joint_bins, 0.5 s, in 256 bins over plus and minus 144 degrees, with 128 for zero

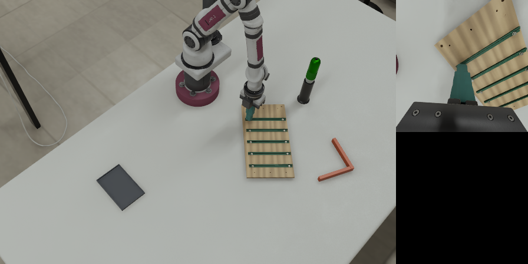R joints -6 26 142 -4 14 88, 245 24 36, 1 0 -100, 99 10 1, 0. Camera 769 -769 1345, -39 39 -83, 71 71 0

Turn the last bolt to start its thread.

128 129 128 128 127 107 1
